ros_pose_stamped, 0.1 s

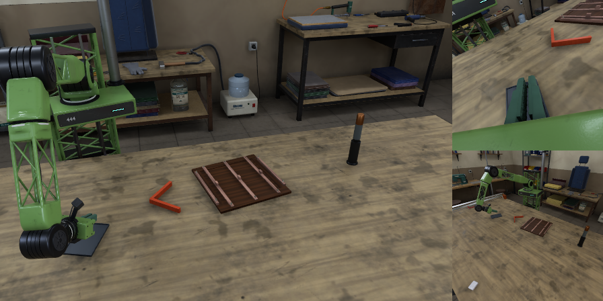R 774 -99 79, -70 59 -40, 64 77 0, 6. Base. Camera 1818 -158 874, -77 40 -50, 47 89 -1
pose: {position: {x: 0.7744, y: -0.0988, z: 0.0790}, orientation: {x: -0.286, y: -0.787, z: -0.185, w: 0.513}}
gripper: {position: 0.0060}
base: {forward: 0.0000, left: 0.0000, turn_left: 0.000}

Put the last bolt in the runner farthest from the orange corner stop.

pose: {position: {x: 0.7743, y: -0.0986, z: 0.0791}, orientation: {x: -0.287, y: -0.788, z: -0.185, w: 0.512}}
gripper: {position: 0.0000}
base: {forward: 0.0024, left: 0.0063, turn_left: -0.006}
